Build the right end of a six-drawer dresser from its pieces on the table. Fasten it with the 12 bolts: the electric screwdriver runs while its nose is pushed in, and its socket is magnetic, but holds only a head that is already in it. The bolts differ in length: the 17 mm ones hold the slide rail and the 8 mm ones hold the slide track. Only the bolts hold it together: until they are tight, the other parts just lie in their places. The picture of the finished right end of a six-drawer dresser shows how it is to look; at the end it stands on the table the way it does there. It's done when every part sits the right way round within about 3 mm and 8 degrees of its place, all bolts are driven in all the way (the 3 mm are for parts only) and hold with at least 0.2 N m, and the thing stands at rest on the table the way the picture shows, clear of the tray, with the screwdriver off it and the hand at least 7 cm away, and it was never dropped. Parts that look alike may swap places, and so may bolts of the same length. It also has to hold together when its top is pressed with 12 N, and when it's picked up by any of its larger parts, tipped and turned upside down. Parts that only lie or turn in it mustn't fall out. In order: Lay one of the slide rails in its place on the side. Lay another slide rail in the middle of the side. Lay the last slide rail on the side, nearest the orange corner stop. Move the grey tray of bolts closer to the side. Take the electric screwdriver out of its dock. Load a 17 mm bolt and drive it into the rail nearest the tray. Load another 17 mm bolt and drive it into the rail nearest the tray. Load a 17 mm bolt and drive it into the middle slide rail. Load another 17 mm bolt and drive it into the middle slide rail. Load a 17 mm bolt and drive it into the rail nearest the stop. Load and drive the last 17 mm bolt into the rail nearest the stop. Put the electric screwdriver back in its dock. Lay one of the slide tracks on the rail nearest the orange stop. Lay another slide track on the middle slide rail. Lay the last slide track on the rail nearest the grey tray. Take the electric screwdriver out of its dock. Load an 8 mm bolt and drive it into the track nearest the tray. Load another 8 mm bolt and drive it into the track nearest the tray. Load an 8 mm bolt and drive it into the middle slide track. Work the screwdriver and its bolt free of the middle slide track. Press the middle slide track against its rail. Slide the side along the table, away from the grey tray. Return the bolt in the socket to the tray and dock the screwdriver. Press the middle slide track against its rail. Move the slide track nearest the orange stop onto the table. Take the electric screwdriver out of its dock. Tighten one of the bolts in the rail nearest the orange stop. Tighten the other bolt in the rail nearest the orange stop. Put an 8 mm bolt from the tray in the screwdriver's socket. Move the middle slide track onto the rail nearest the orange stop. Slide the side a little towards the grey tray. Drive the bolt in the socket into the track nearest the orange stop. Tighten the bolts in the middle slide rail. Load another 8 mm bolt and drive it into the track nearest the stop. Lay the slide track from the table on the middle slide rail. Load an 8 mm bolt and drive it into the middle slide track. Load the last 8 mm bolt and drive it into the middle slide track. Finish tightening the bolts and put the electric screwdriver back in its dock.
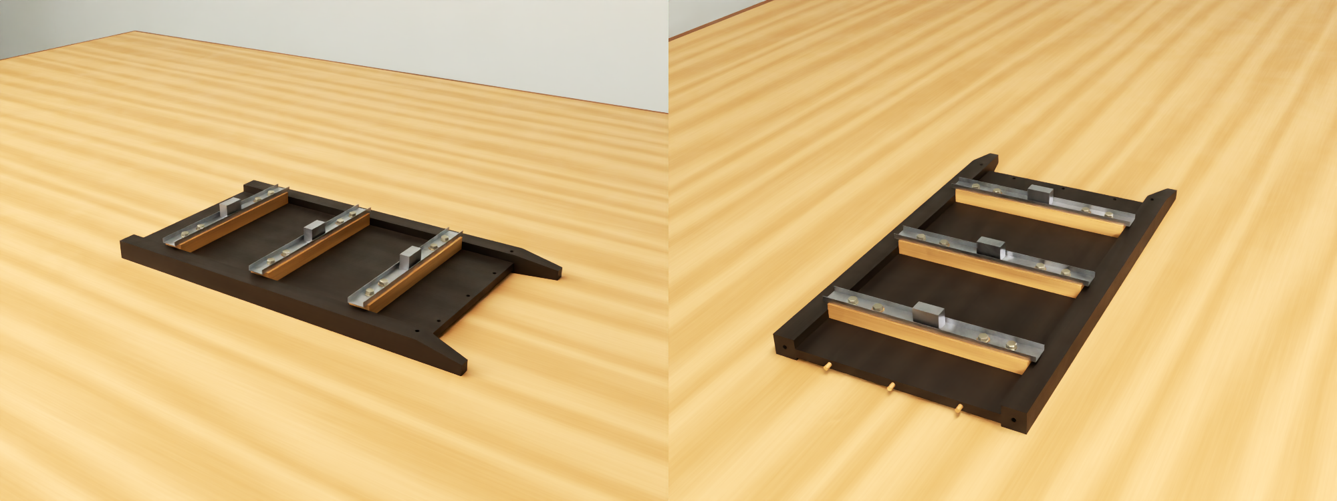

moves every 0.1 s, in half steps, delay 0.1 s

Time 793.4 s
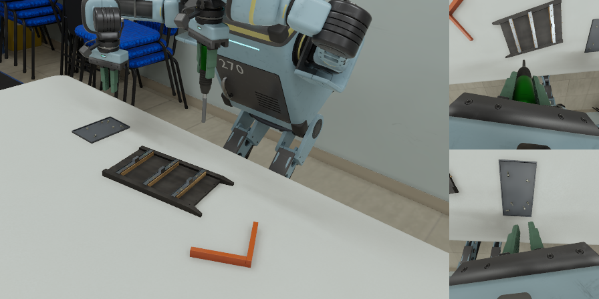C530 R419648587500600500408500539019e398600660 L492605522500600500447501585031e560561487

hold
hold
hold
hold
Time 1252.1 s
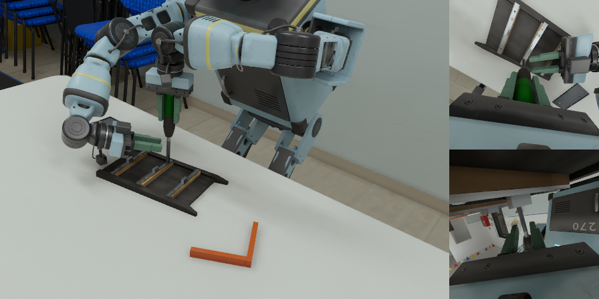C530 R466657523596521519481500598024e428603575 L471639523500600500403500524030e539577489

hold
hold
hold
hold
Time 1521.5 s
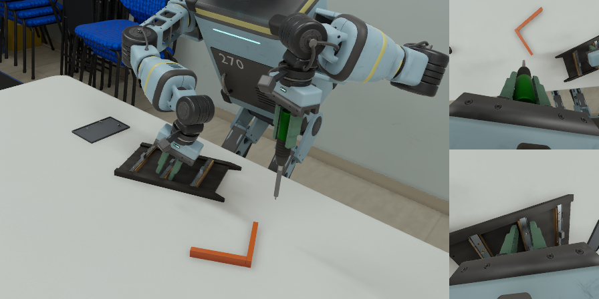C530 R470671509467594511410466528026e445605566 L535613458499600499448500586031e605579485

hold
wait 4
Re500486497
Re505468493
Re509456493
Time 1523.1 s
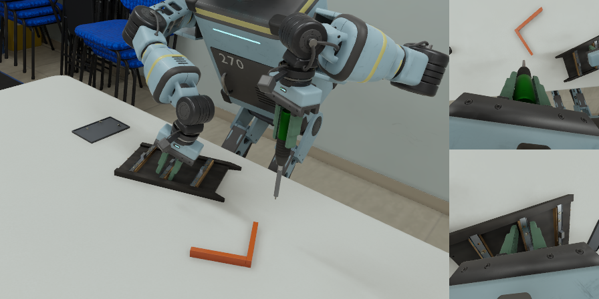C530 R470671509467594511410465528026e449591563 L535613458499600499448500586031e605579485

hold
hold
hold
hold
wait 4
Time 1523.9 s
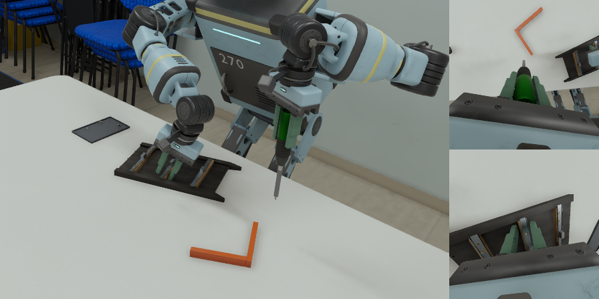C530 R470671509467594511410466528026e449591563 L535613458499600499448500586031e605579485

hold
hold
hold
hold
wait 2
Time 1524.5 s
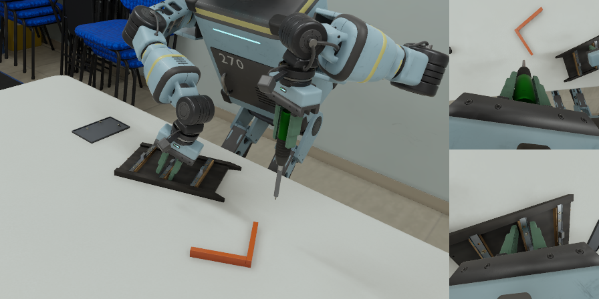C530 R470671509467594511410466528026e449591563 L535613458499600499448500586031e605579485

hold
hold
hold
hold
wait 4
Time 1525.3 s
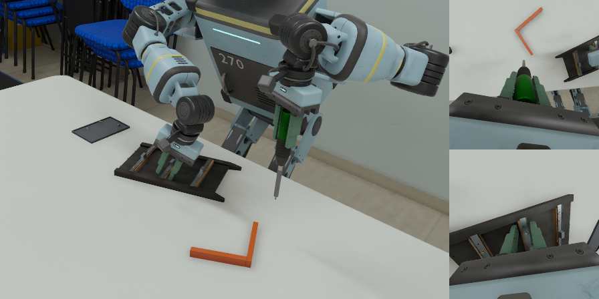C530 R470671509467594511410466528026e449591563 L535613458499600499448500586031e605579485

hold
hold
hold
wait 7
R502498499 L500498503
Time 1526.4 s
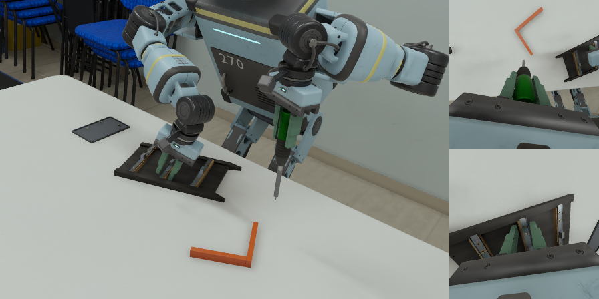C530 R470671509467594511410466528026e449591563 L535613458499600499448500586031e605579485

R505486496 L498496514
R508472497 L495494527
R508466501499500498500e488492504 L492490542
R503464508498500494500 L489490551e501496502
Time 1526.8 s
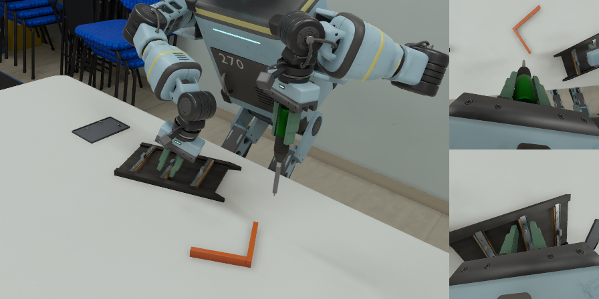C530 R471667508467594511410466528026e450590563 L534612462499600499448500586031e605579485

R489462524495500484500 L489490544
R477456539492500473500 L490490533
R469458555491500466500 L494498518
R466454557490500465500
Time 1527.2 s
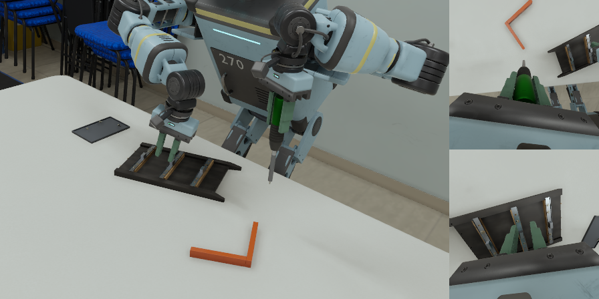C530 R468659515481598506406480529026e438585569 L532611470499600499448500586031e605578485

R470460549491500472500
R480472536495500481500
R492486519499500488500
R497496505
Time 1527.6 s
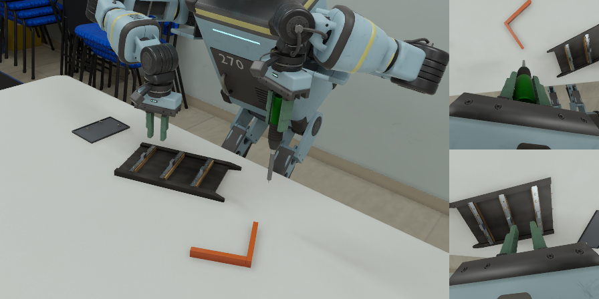C530 R463651524499600500404499529026e419582584 L532611470499600499448500586031e605578485

hold
R500500500
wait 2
B500501500
B500504500
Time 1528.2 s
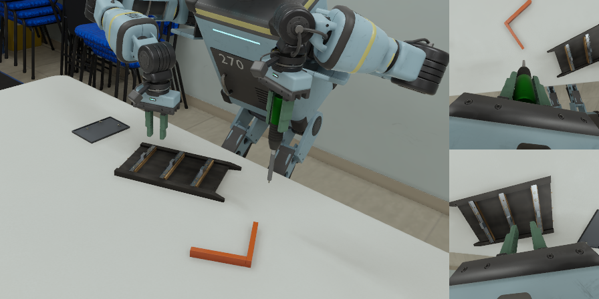C530 R462651524500600500404500529026e418582585 L532611470499600499448500586031e605578485

B500509500
B500514500
B500520500
B500524500
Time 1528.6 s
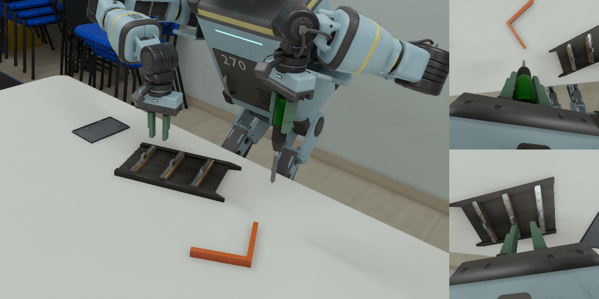C530 R465651522500600500404500529026e421582583 L534611468499600499448501586031e608578483

B499528500
B499531500
B500534500
B500536500
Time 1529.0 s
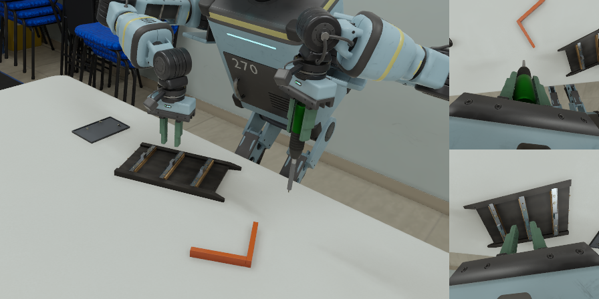C530 R474651515500600500404500529026e430582576 L544611461499600499448500586031e617578476

B500537499
B499536499
B499536500
B500535500
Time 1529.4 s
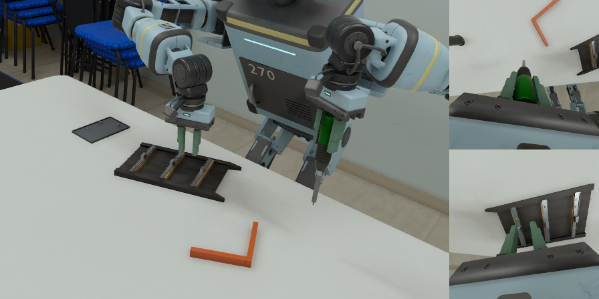C530 R486651505500600501404500530026e442582566 L556611451499600499448500586031e629578466

B500533500
B500530500
B500526500
L500496503 B500522500
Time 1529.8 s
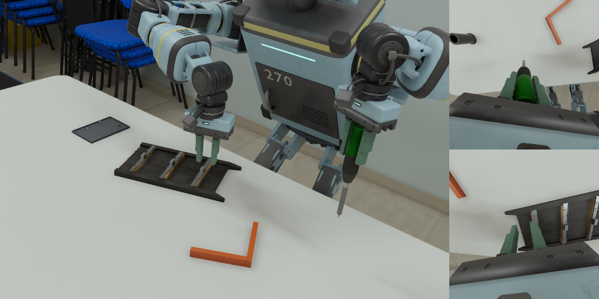C530 R498651496500600501404500530026e453582557 L567611442499600499448500586031e640578457

B499517500
B499512500
B500507500
hold
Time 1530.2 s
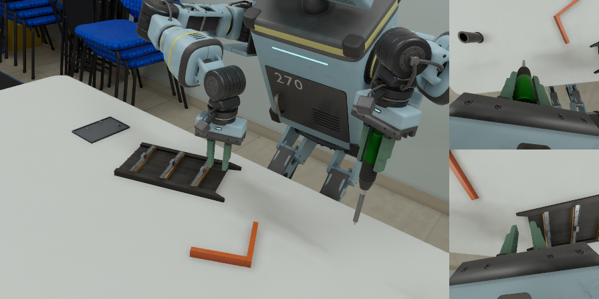C530 R504651491500600501404500530026e460582552 L573611437499600499448500586031e646578452

hold
hold
hold
hold
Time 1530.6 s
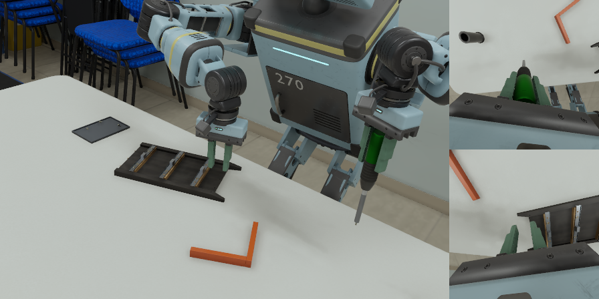C530 R504651491500600500404500530026e460582552 L573611437499600499448500586031e647578451

hold
hold
hold
hold
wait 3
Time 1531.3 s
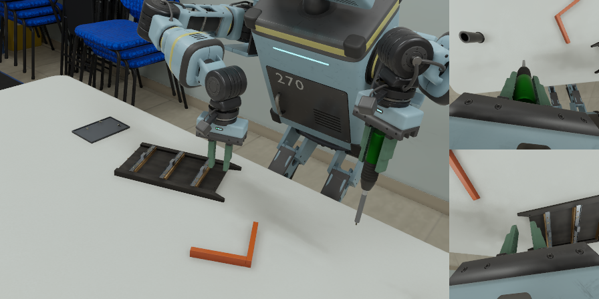C530 R504651491500600500404500530026e460582552 L574611437499600499448500586031e647578451

hold
hold
hold
hold
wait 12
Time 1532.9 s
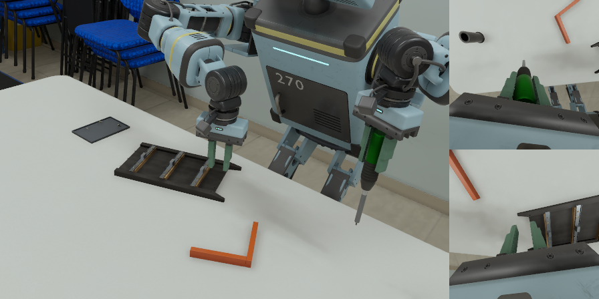C530 R504651491500600500404500530026e460582552 L574611437499600499448500586031e647578451

hold
hold
hold
hold
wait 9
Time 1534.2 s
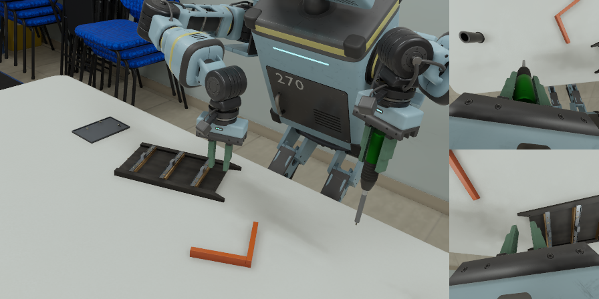C530 R504651491500600500404500530026e460582552 L574611437499600499448500586031e647578451

hold
hold
hold
hold
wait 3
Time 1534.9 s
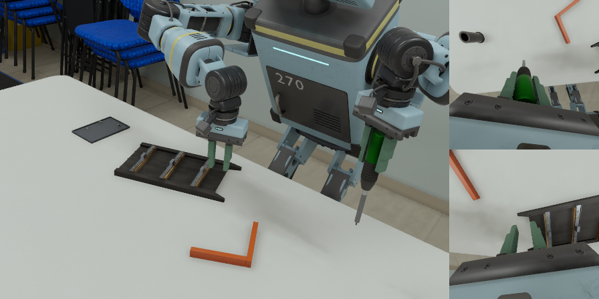C530 R504651491500600500404500530026e460582552 L574611437499600499448500586031e647578451

hold
hold
hold
hold
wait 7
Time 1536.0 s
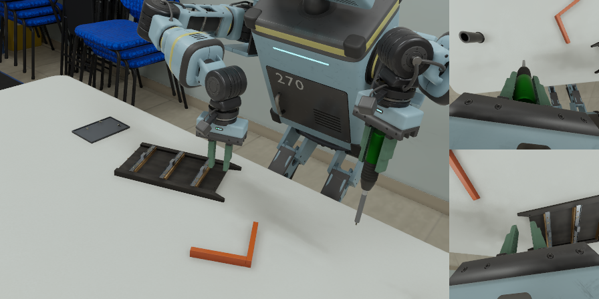C530 R504651491500600500404500530026e460582552 L574611437499600499448500586031e647578451

hold
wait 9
R498500501
R491508515503500508500
R481518530505500516500
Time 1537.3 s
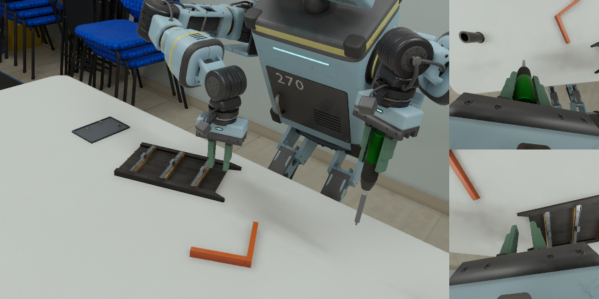C530 R504651491500600501404500530026e460582552 L574611437499600499448500586031e647578451

R473524544506500523500
R470526552508500527500
R468530556509500528500
R471530553508500527500
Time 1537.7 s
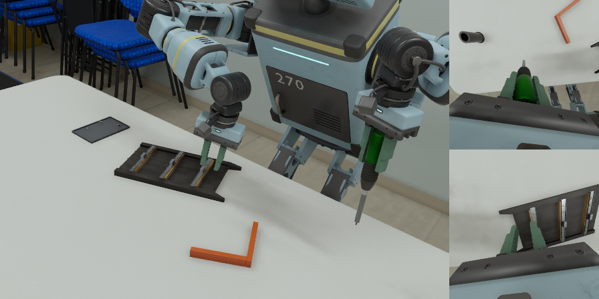C530 R498657501482598506406481529026e459580553 L574611437499600499448500586031e647578451

R476528544507500522500
R482528529505500516500
R491530515
R497530505502500503500
